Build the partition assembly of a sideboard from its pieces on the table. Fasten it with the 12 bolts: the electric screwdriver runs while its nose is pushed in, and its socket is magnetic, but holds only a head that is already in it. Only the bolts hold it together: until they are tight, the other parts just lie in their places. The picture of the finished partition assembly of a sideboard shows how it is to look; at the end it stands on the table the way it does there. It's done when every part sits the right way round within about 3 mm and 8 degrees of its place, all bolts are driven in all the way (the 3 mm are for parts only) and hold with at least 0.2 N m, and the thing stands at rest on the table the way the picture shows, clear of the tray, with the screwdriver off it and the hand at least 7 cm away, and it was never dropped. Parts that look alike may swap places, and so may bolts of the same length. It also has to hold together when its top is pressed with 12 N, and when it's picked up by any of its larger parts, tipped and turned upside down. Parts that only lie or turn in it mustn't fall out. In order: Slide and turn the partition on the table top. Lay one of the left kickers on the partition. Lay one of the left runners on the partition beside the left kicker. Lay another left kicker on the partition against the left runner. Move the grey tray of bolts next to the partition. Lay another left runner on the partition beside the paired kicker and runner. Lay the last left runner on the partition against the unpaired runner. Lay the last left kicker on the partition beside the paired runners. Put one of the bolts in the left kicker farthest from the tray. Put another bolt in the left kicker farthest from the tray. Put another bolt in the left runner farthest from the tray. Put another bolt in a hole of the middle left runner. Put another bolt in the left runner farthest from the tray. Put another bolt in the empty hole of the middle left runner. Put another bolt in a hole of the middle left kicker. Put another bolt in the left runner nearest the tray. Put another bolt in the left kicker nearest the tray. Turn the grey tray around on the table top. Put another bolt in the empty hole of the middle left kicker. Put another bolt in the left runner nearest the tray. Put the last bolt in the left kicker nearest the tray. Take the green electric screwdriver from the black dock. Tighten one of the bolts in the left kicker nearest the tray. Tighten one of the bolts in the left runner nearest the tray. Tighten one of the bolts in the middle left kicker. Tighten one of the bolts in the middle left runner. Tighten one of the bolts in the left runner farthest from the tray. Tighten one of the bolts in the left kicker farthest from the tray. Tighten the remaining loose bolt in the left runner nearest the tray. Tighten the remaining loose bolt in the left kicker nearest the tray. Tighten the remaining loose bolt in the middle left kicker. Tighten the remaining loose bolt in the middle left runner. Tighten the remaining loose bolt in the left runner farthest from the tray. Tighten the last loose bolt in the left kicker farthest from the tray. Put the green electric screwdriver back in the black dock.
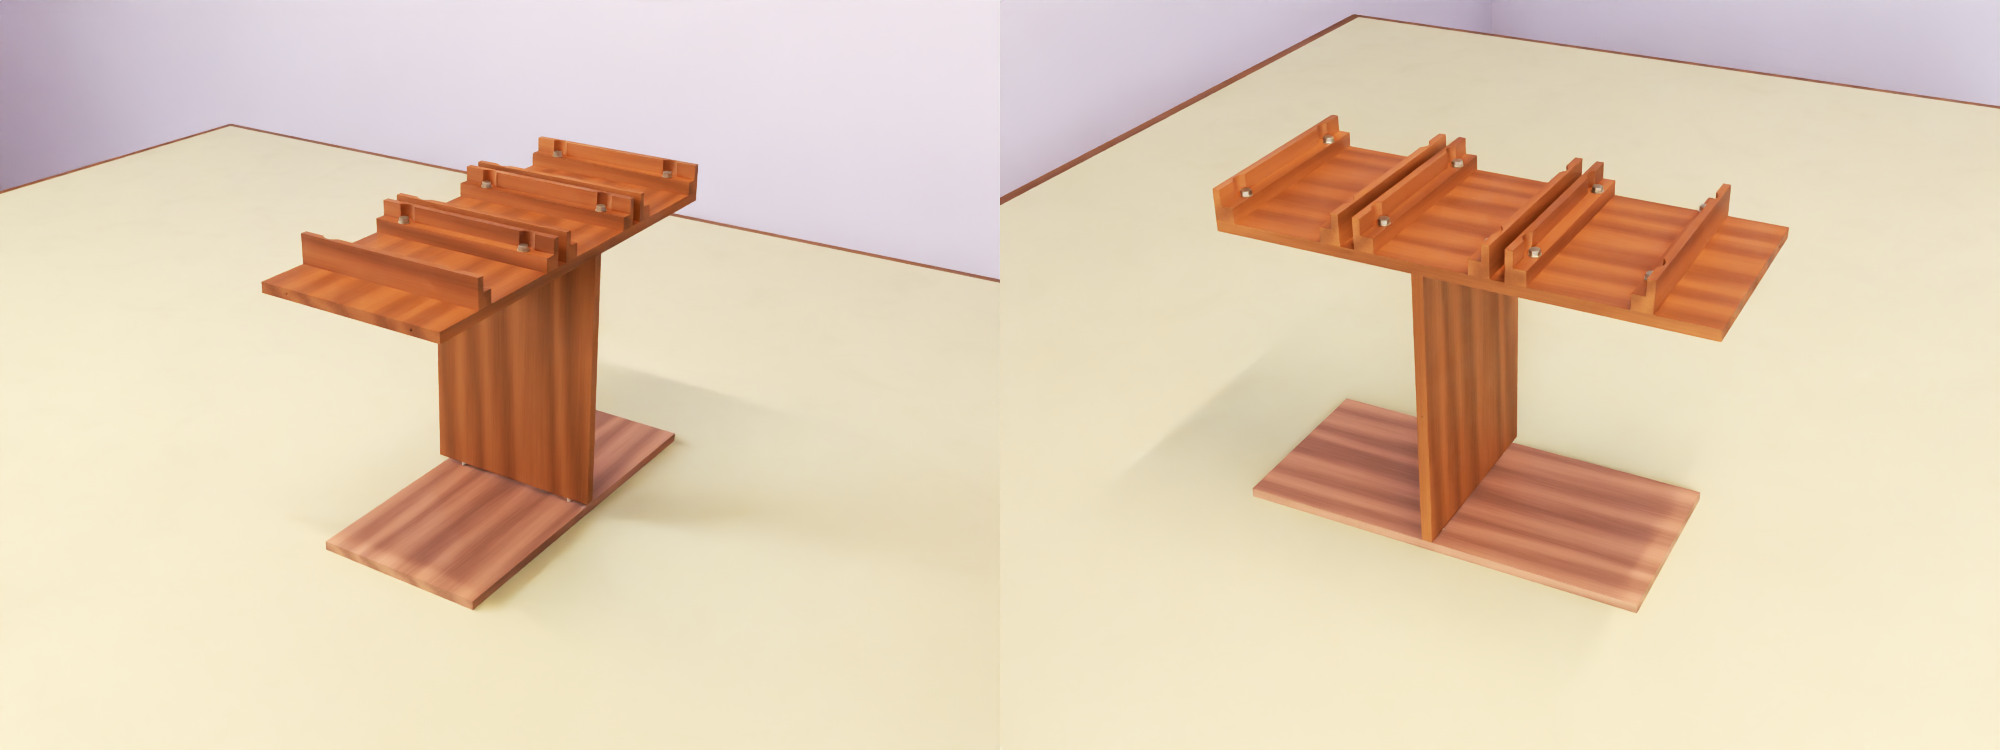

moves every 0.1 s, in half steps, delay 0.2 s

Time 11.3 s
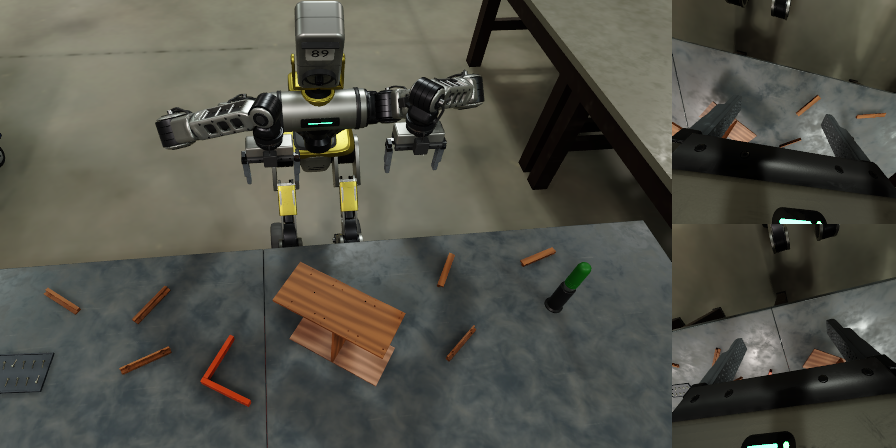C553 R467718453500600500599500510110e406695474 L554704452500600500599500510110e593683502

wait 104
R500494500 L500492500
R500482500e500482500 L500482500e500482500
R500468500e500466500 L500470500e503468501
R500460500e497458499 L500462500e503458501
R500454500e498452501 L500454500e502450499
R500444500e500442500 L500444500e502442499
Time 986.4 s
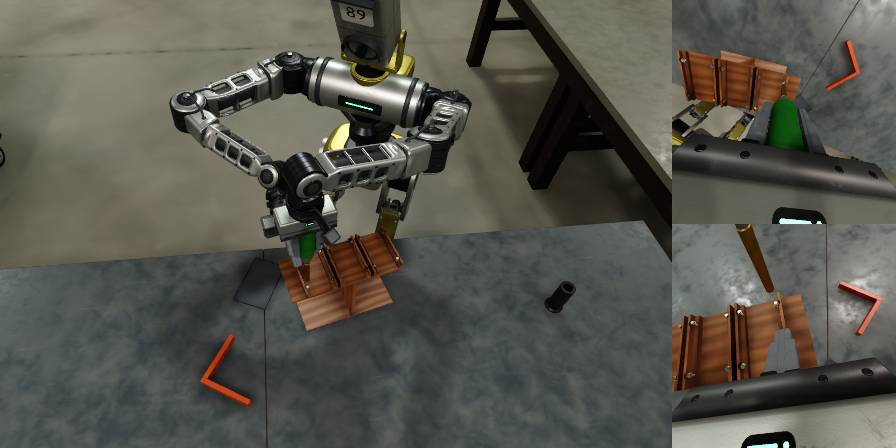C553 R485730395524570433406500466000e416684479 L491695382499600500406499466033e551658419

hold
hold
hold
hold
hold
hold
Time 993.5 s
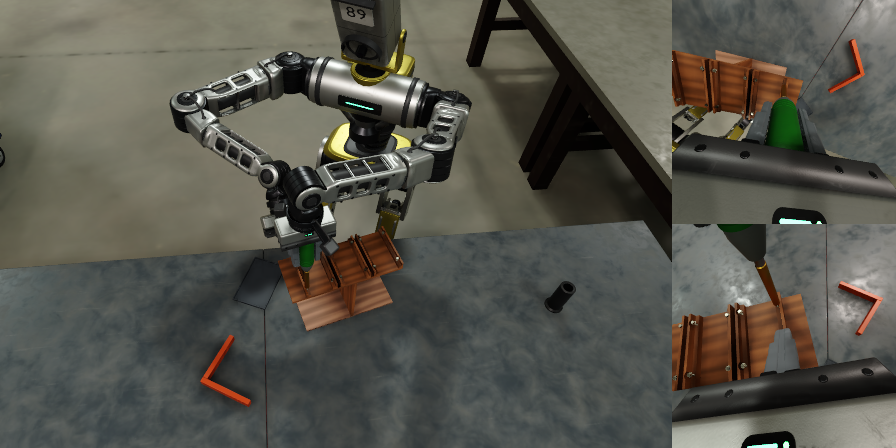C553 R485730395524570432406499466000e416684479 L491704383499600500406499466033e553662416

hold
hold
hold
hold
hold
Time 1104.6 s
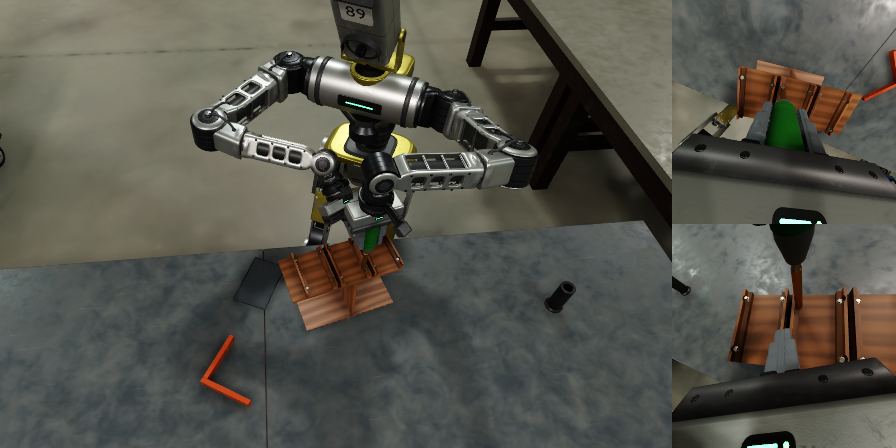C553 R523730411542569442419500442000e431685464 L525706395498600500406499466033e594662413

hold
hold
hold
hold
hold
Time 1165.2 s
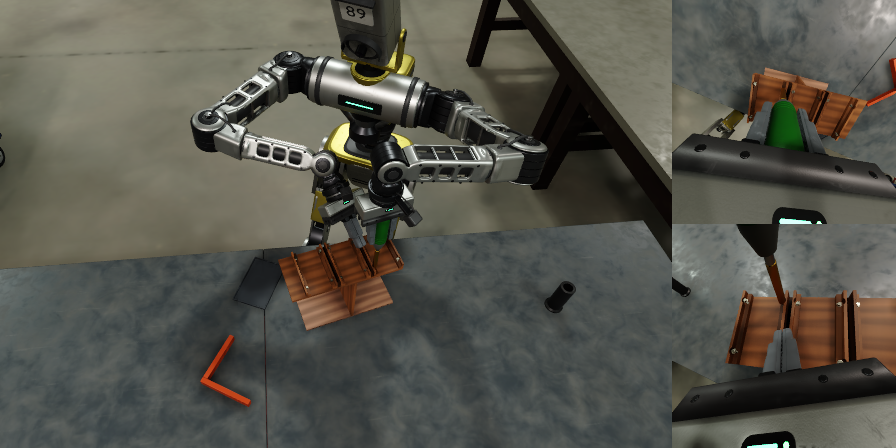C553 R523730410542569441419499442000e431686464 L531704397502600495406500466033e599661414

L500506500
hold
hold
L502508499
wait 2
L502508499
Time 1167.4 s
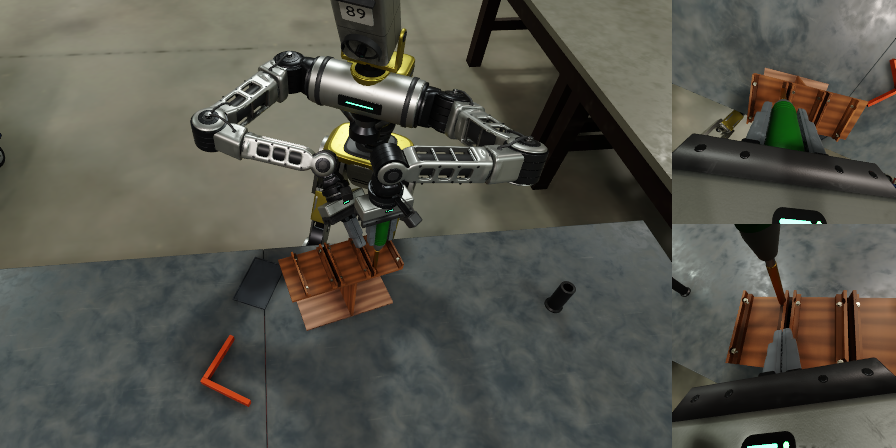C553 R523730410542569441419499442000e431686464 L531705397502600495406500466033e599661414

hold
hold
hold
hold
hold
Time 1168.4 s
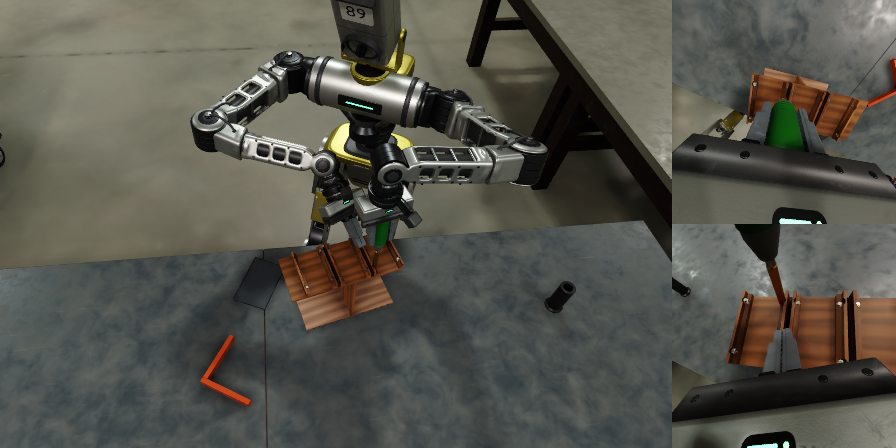C553 R523730410542569441419499442000e431686464 L531705397502600495406500466033e599661414

hold
hold
L501508497
hold
hold
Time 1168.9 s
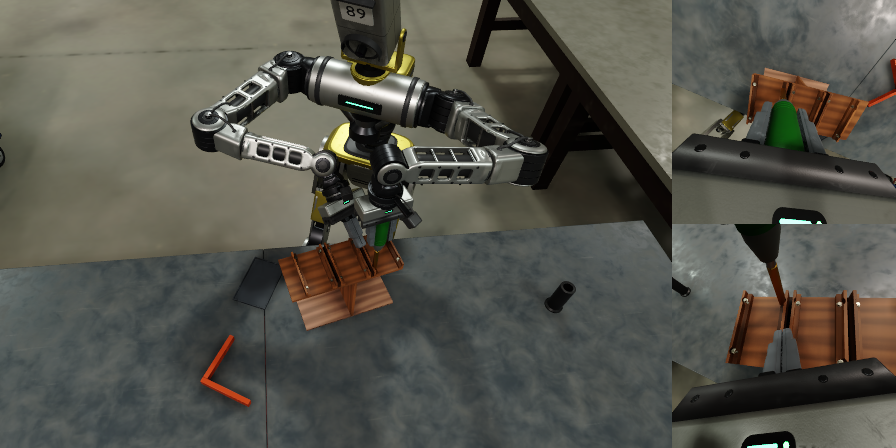C553 R523730410542569441419499442000e431686464 L531706397502600495406500466033e599661414

hold
L501510497
hold
hold
hold
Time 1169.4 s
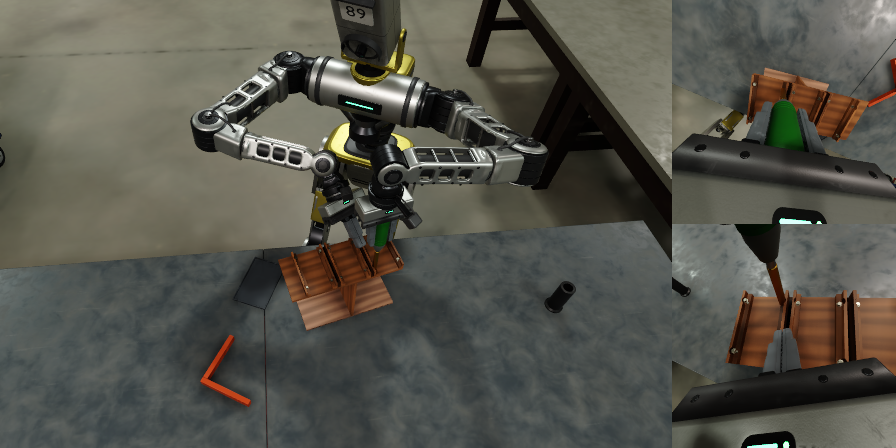C553 R523730410542569441419499442000e431686464 L531706397502600495406500466033e599662414

hold
hold
L501510497
hold
L501510497
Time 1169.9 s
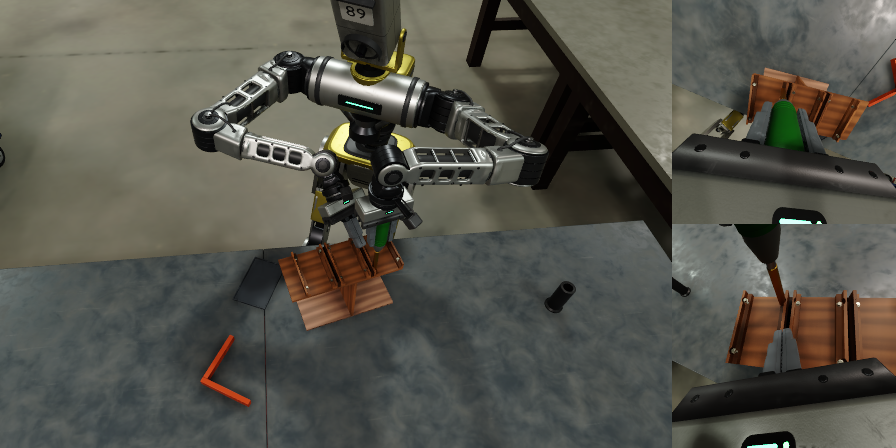C553 R523730410542569441419499442000e431686464 L531706397502600495406500466033e599662414

hold
L501510497
hold
L501510497
L499510498
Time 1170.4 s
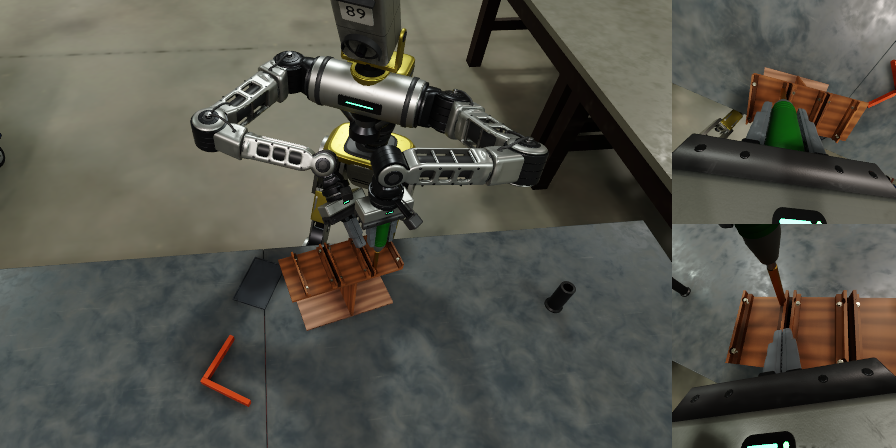C553 R523730410542569441419499442000e431686464 L531706397502600495406500465033e599662414

hold
hold
L501510497
L501512497
hold
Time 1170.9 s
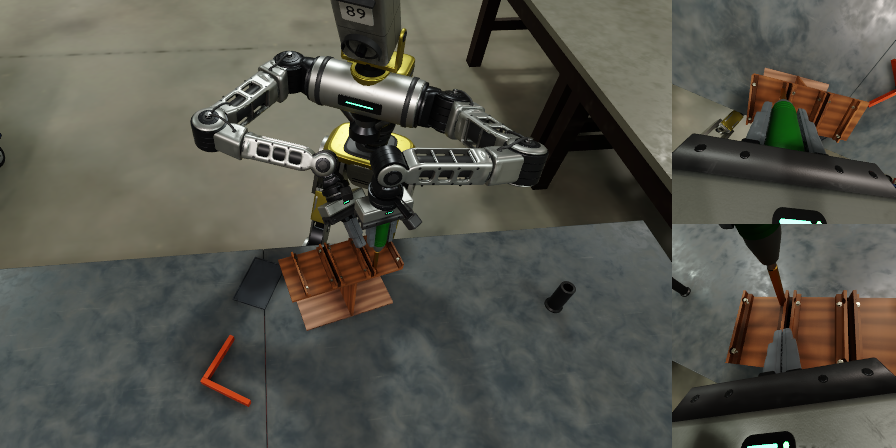C553 R523730410542569441419499442000e431686464 L531706397502600495406500465033e599662414

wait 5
L500512496
L500514496
hold
hold
hold
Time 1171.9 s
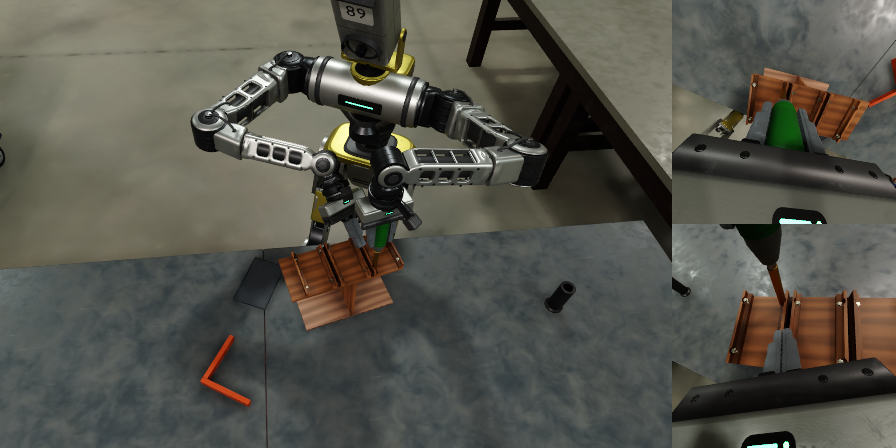C553 R523730410542569441419499442000e431686464 L531706397502600495406500466033e599662414

hold
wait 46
L499506498
L499496498
L499480498
L499464498
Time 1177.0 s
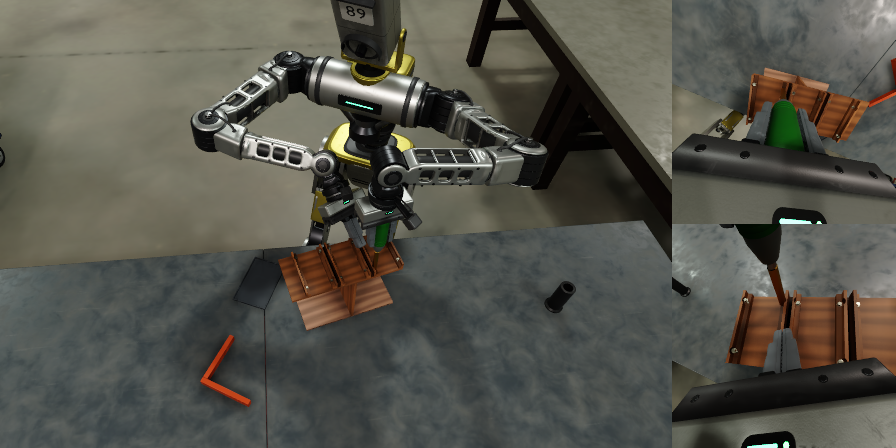C553 R523730410542569441419499442000e431686464 L531706397502600495406500466033e599662414

R500506500 L507450501
R499502503 L522456505
R501492502 L544472510
R502482499 L562486515
R515478500499496498500 L559494517
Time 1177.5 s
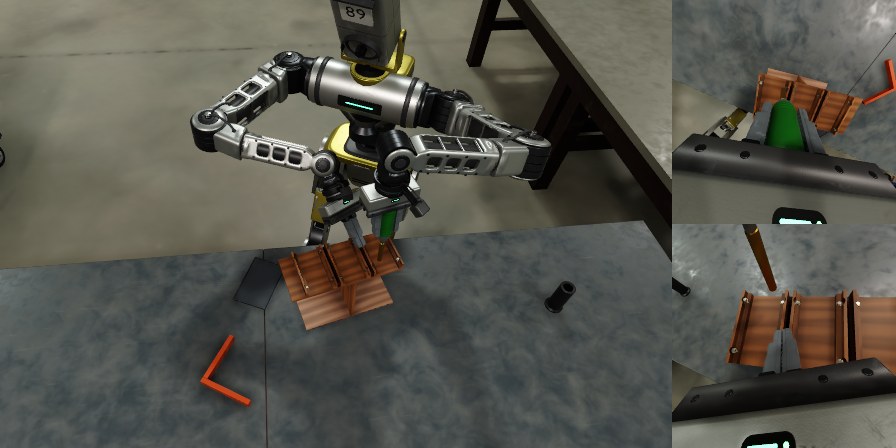C553 R523730410541569441419499442000e431685464 L534697397502600495406500466033e600659415

R534482502495490494500 L540496514
R557488504488482488500 L519498509
R579496507483472483500e524530485 L508500503
R577504508482472484500 Le504496503
R563512508485480487500 L500498500
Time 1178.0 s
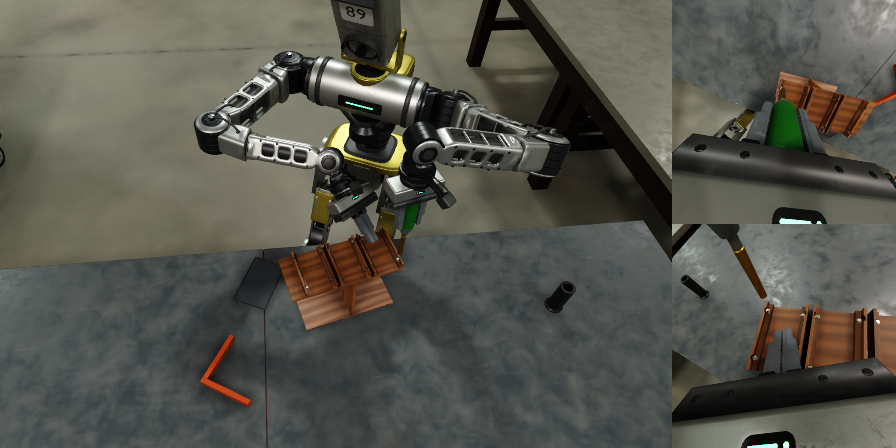C553 R533725411552563442425501434000e434686462 L545695401502600495406500466033e611660419

R538518506491488491500
R514522502
R502518499
R500514500
R497512499
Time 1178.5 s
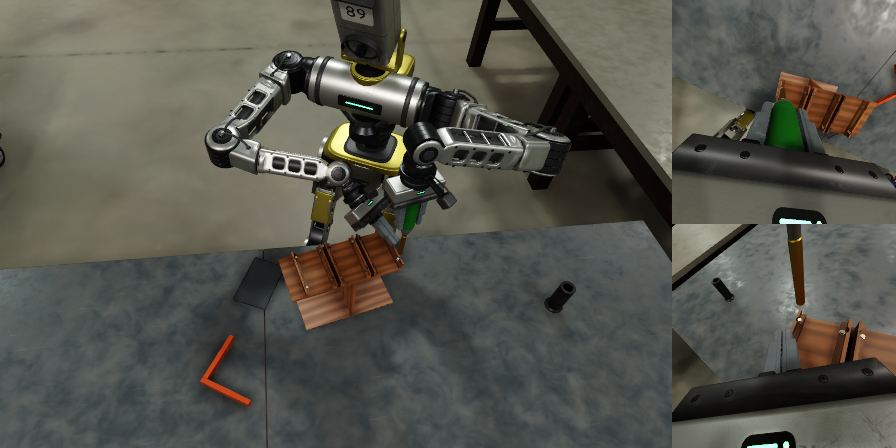C553 R544729412564553445435500424000e439695459 L545695401502600495406500466033e612660420

R497514499
hold
hold
hold
hold
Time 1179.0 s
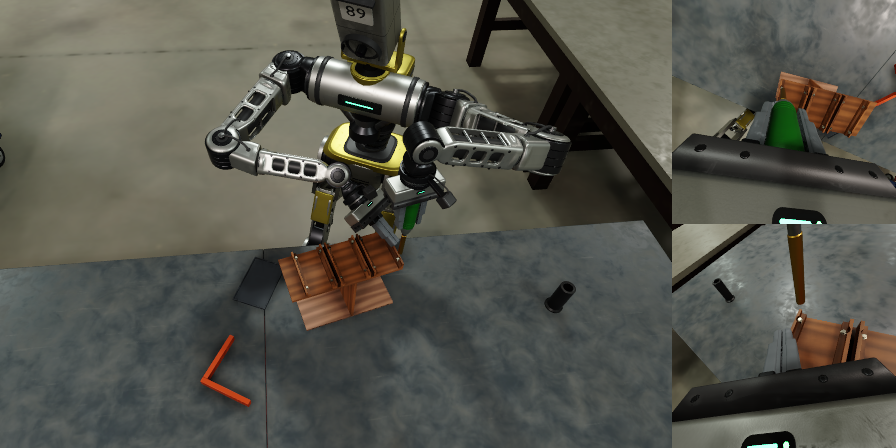C553 R544729412565552444435500424000e439697460 L545695401502600495406500466033e612660420

hold
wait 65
L500504500
L499512503
L499520503
L500524500501500502500
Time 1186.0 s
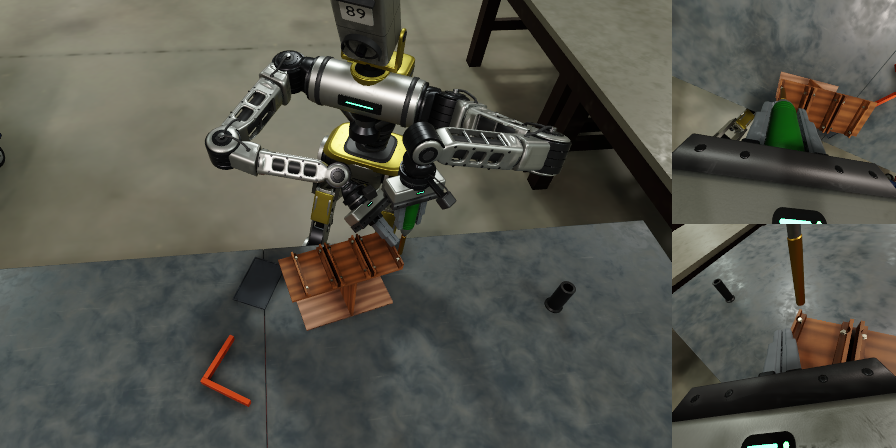C553 R544729412565552444435500424000e439697460 L545696401502600495406500466033e612660420

L500520500
L500512500
L500506500
L500504500
hold
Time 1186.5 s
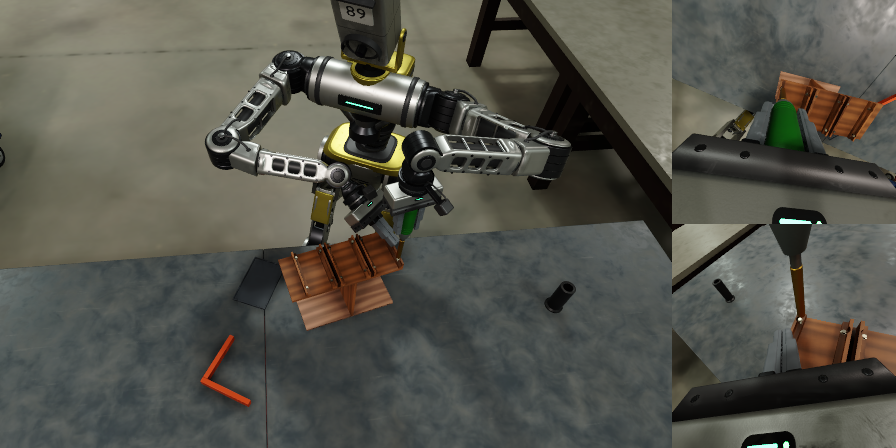C553 R544729412565552444435500424000e439697460 L545701401501600495406500466033e613662419

hold
L500500500
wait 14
L501500497
L501502497
L502506499
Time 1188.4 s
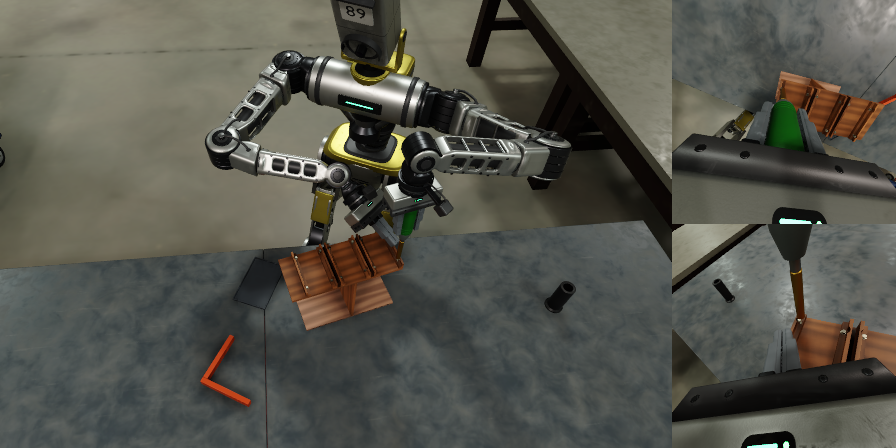C553 R544729412565552444435500424000e439697460 L545702402501600495406500466033e613662419

L500506500
L499506498
L499506498
L500504500
L500506500
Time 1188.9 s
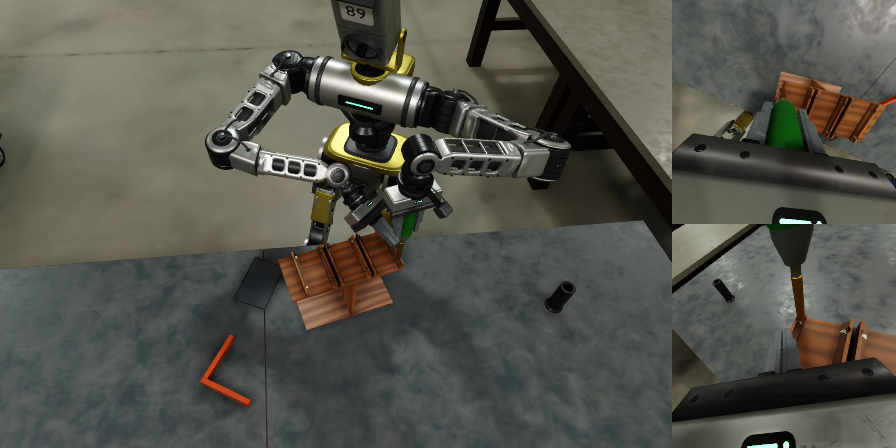C553 R544729412565552444435500424000e439697460 L545703401501600495406500466033e613663419

hold
L501508497
hold
hold
hold
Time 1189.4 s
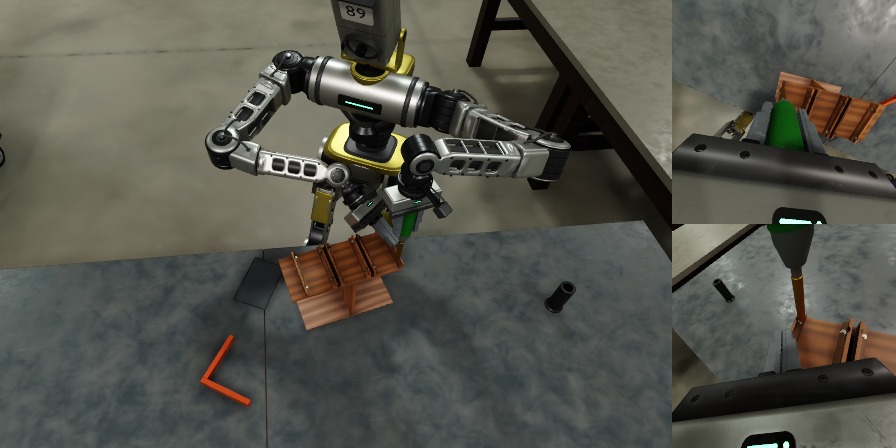C553 R544729412565552444435500424000e439697460 L545704402501600495406499466033e613663419

L499508498
hold
hold
L502508499
hold
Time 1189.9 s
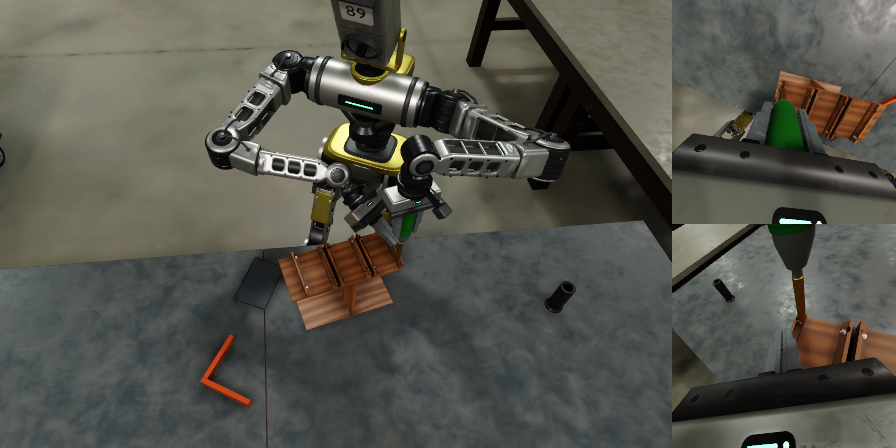C553 R544729412565552444435500424000e439697460 L545704402501600495406499466033e613663419

hold
hold
L499508498
L501508497
hold
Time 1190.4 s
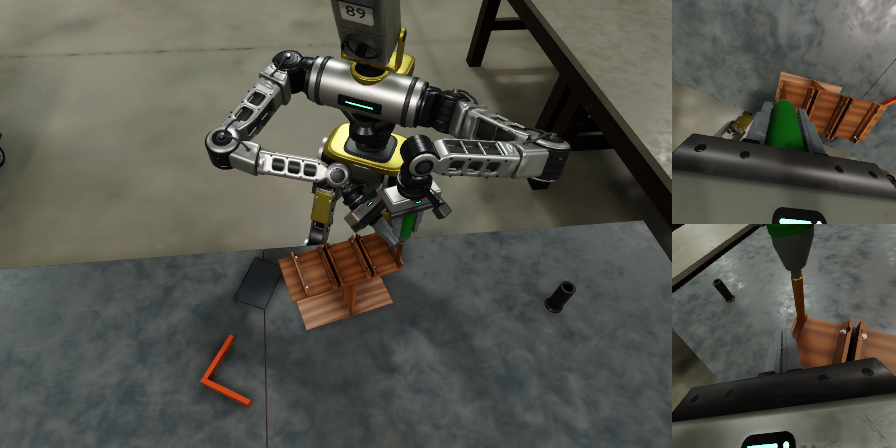C553 R544729412565552444435500424000e439697460 L545704402502600495406500466033e613663419

L501508497
L499508498
L499508498
L499510498
L500512496500500500500
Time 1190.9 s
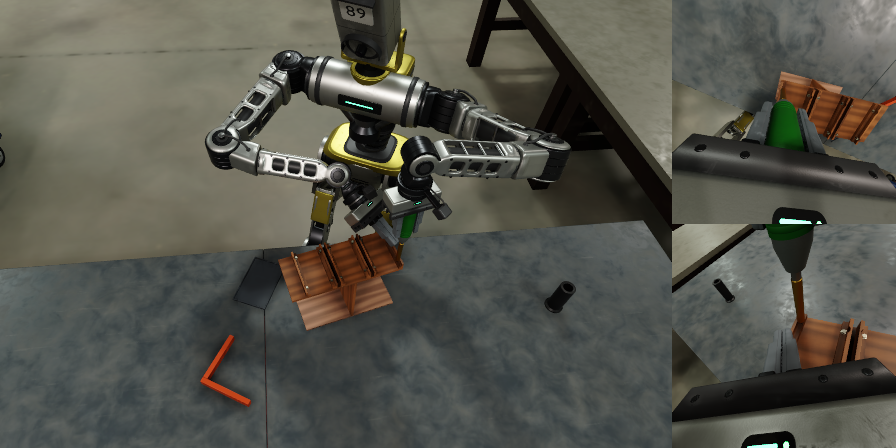C553 R544729412565552444435500424000e439697460 L545704402502600495406500466033e613664419

hold
hold
hold
hold
hold
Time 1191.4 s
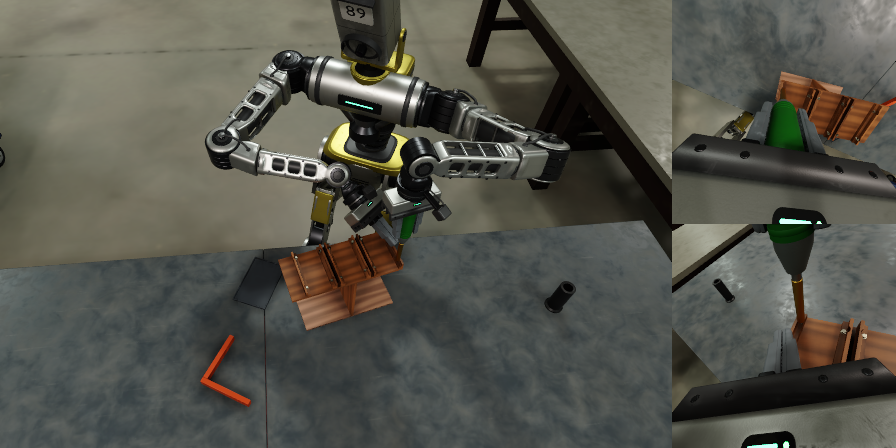C553 R544729412565552444435500424000e439697460 L545705402502600496406500466033e613664419

hold
hold
hold
hold
hold
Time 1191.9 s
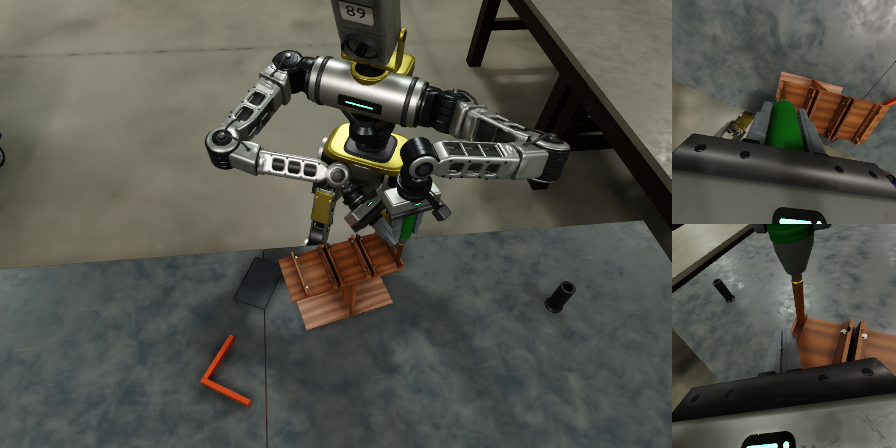C553 R544729412565552444435500424000e439697460 L545705402502600496406500466033e613664419

hold
hold
hold
hold
hold
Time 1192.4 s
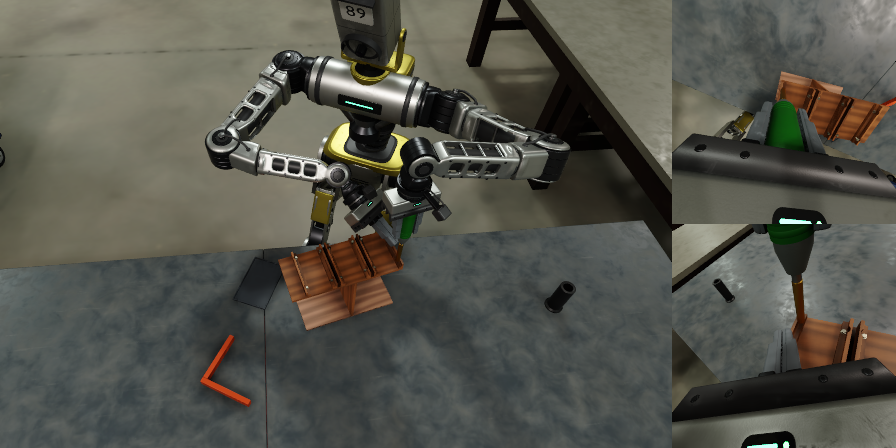C553 R544729412565552444435500424000e439697460 L545705402502600496406500466033e613664419

hold
hold
hold
hold
hold
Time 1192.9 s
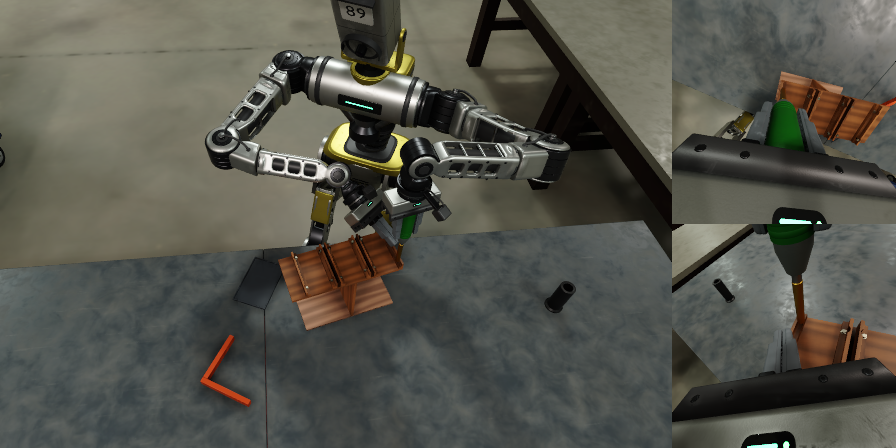C553 R544729412565552444435500424000e439697460 L545705402502600496406500466033e613664419

hold
hold
L501508497
L501510497
hold
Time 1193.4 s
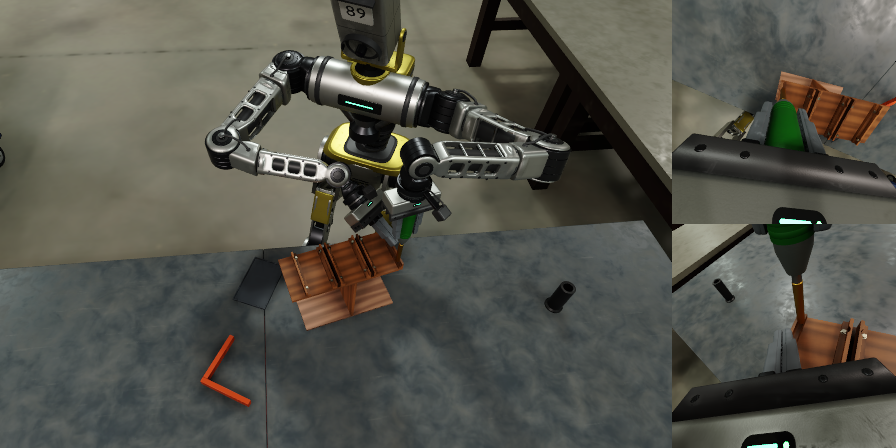C553 R544729412565552444435500424000e439697460 L545705402502600496406500466033e613664419

hold
L499508498
hold
L501510497
hold
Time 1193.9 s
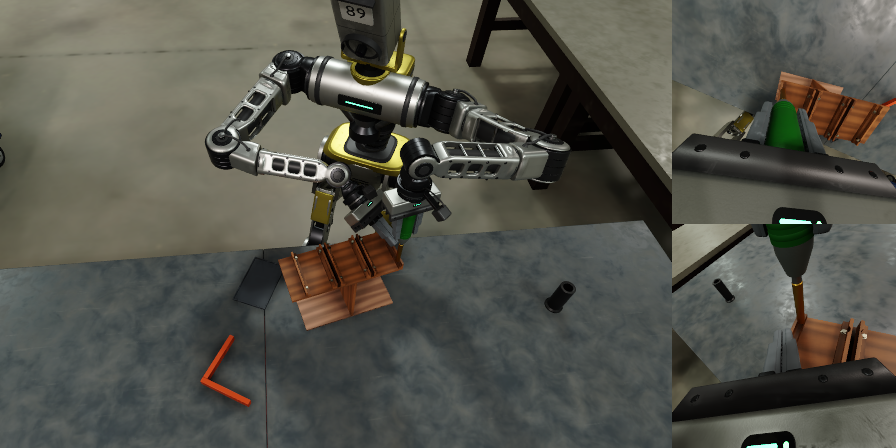C553 R544729412565552444435500424000e439697460 L545706402502600496406500466033e613664419

hold
L499508498
hold
L499510498
hold
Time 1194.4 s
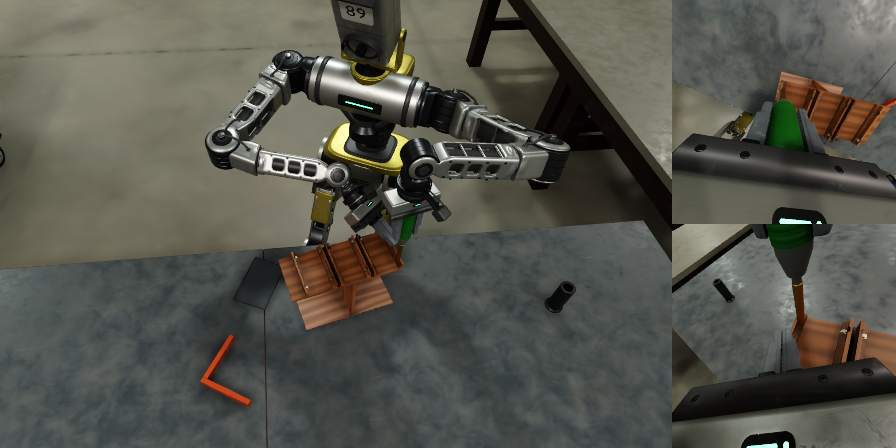C553 R544729412565552444435500424000e439697460 L545706402502600495406500466033e613664419

hold
L501510497
hold
hold
L499510498
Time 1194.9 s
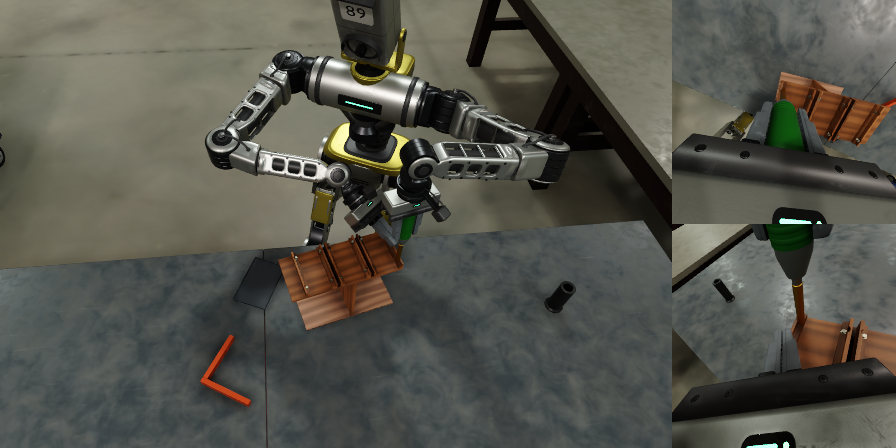C553 R544729412565552444435500424000e439697460 L545706402502600495406500466033e613664419

hold
hold
hold
hold
L501510497
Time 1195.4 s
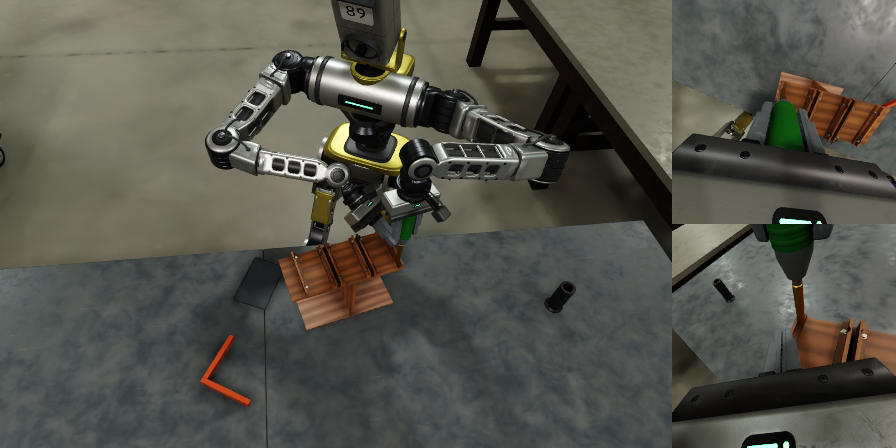C553 R544729412565552444435500424000e439697460 L545706402502600495406500465033e613664419

hold
L501512497
hold
hold
L502512499
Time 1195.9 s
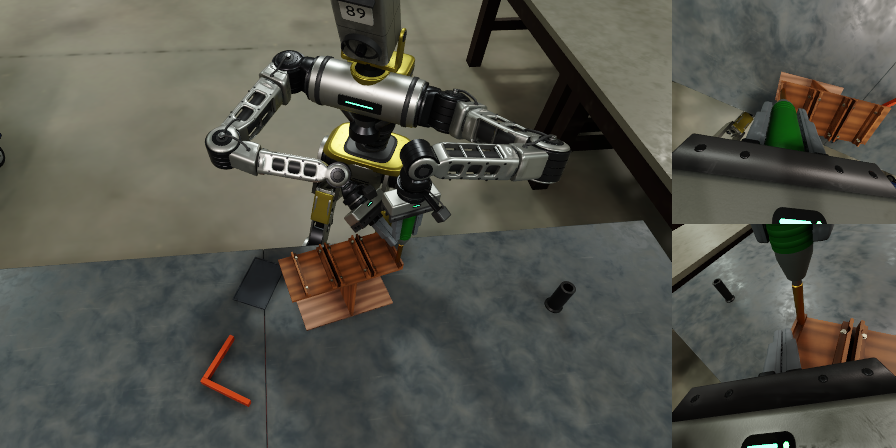C553 R544729412565552444435500424000e439697460 L545706402502600495406500466033e613664419

hold
hold
L501514497
hold
hold
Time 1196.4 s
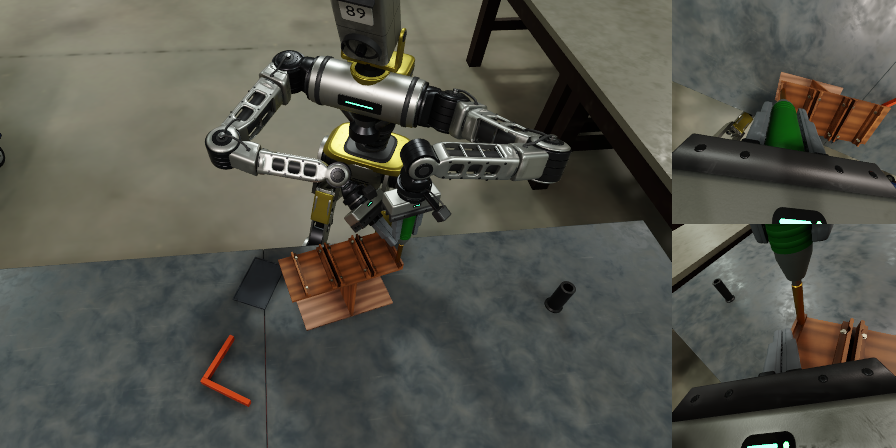C553 R544729412565552444435500424000e439697460 L545706402501600495406500466033e614665419

hold
hold
hold
hold
hold
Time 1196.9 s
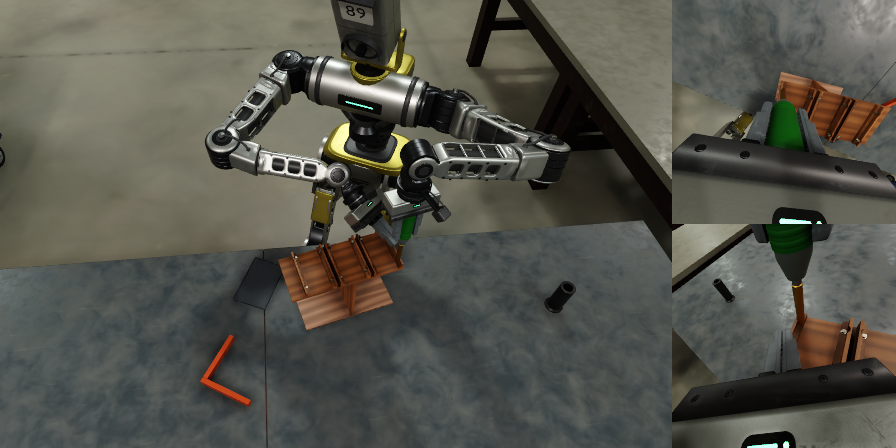C553 R544729412565552444435500424000e439697460 L545706402501600495406500466033e614665419

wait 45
L501504497
L501490497
L500470496
L496452495
L480450500
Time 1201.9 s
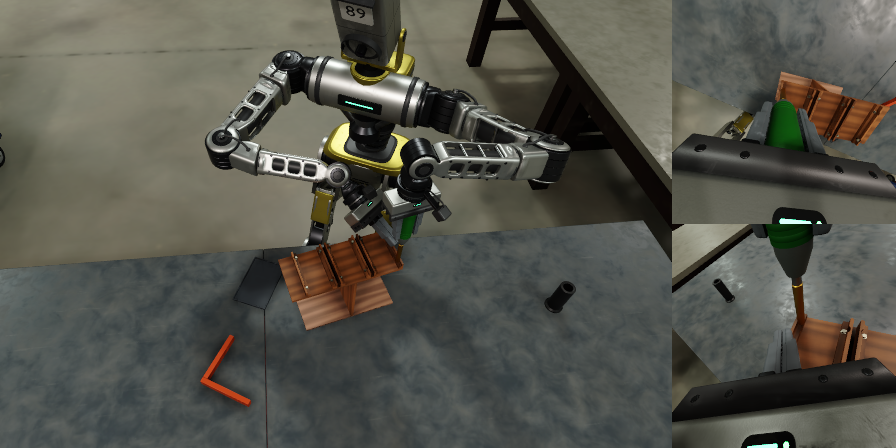C553 R544729412565552444435500424000e439697460 L545705402501600496406500466033e613664419

L460464505e462470494
L437482507
L421494510
L416502513
L416502513
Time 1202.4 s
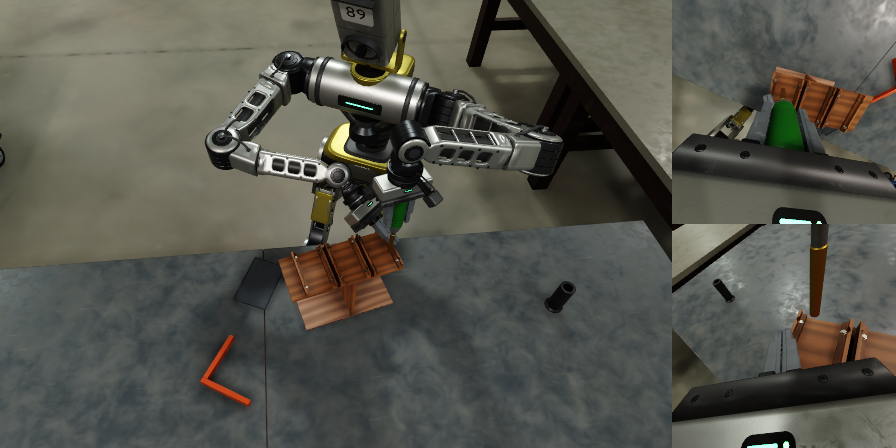C553 R544729412565552444435500424000e439697460 L537696402502600495406500466033e605658417

L417498510
L417494508
L420496509
L423498510
L437500507
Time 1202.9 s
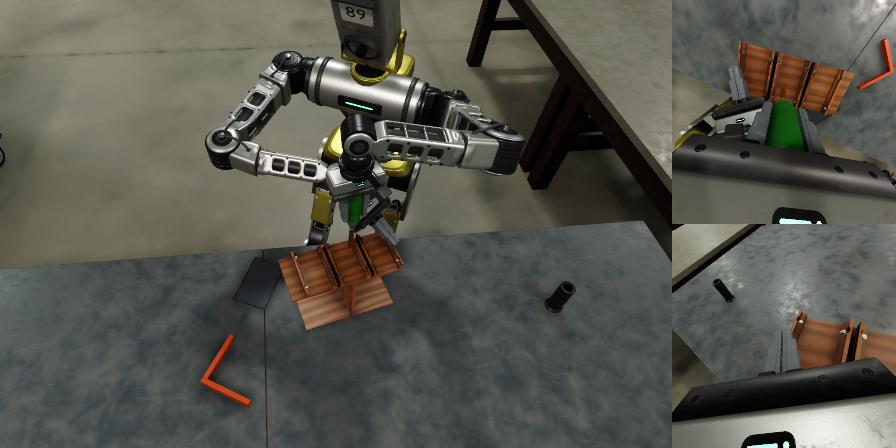C553 R544729412565552444435500424000e439697460 L514695406502600496406500466033e583654414

L454502506
L477502502
hold
hold
hold
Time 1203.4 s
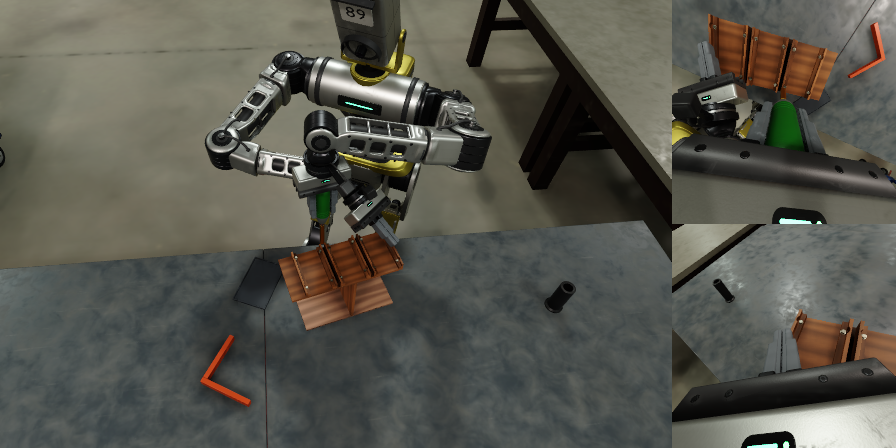C553 R544729412565552444435500424000e439697460 L499696408502600495406500466033e569653415

L500498500
hold
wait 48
L499502498
L496508497
L496516495
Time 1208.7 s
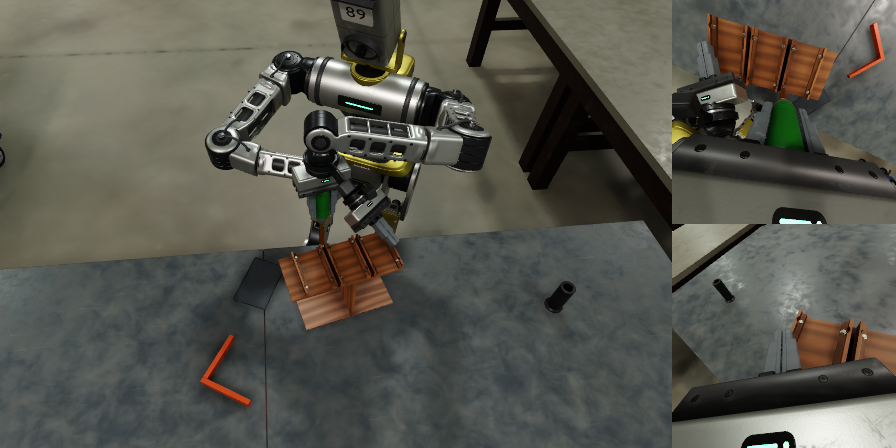C553 R544729412565552444435500424000e439697460 L499695408502600495406500466033e569653415

L494522496
L496520500
L498514501
L499508498
L501506497
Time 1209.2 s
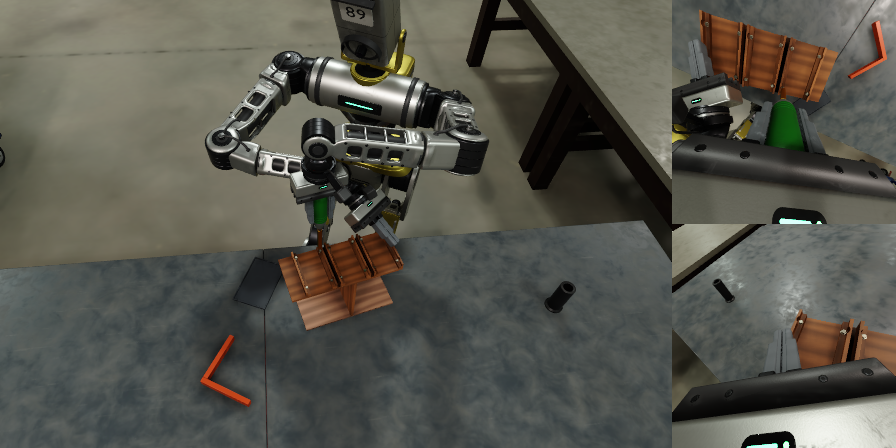C553 R544729412565552444435500424000e439697460 L498700407502600495406500466033e568655415

L501504497
L500502500
hold
L500500500
hold
